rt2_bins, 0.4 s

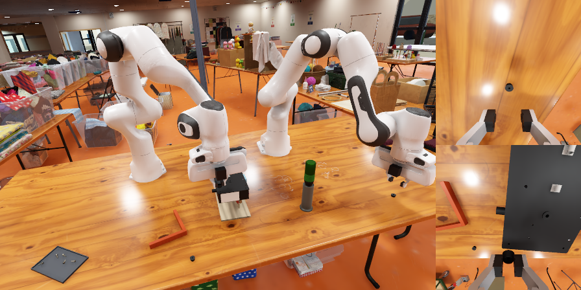R 500 -79 171, 0 0 -100, 0 100 0, 14. L 586 603 73, 0 0 -100, 97 26 0, 32. Camera 1190 -217 651, -88 19 -43, 24 97 -7

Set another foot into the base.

0 129 128 121 128 128 128 226 128 129 116 128 128 128 152
